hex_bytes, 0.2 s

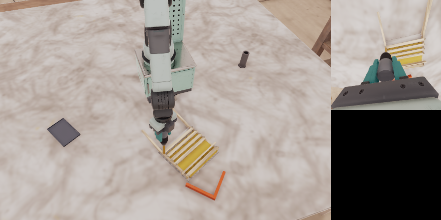R -7 821 527, 1 100 2, 74 -2 67, 36. Camera 1010, 0 78 62, 100 0 0

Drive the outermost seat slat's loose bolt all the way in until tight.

7FB82E7C2800800800FF6
